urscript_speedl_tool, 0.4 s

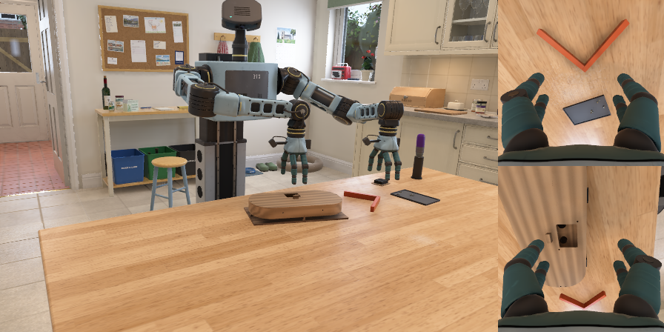R 159 352 1266, 0 100 0, -21 0 98, 104, tips 18 -60 131, 19 60 131, -19 60 131, -19 -59 131. L 489 352 1339, 0 100 0, -21 0 98, 103, tips 18 60 132, 19 -60 131, -19 -60 131, -19 60 131. Base. Camera 1228, 1 25 97, 100 -2 0

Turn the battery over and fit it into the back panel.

speedl(in_tool([0.000, 0.000, 0.000, 0.00, 0.00, 0.00]), a=5) # right
rq_move(19) # right
set_thumb([0.000, 0.000, 0.000]) # right
set_index([0.000, 0.000, 0.000]) # right
set_middle([0.000, 0.000, 0.000]) # right
set_ring([0.000, 0.000, 0.000]) # right
speedl(in_tool([-0.025, 0.026, 0.001, 0.00, 0.00, 0.03]), a=5) # left
rq_move(73) # left
set_thumb([0.000, -0.028, 0.000]) # left
set_index([0.000, 0.033, 0.000]) # left
set_middle([0.000, 0.029, 0.000]) # left
set_ring([0.000, -0.031, -0.001]) # left
set_base([0.000, 0.000, 0.000])
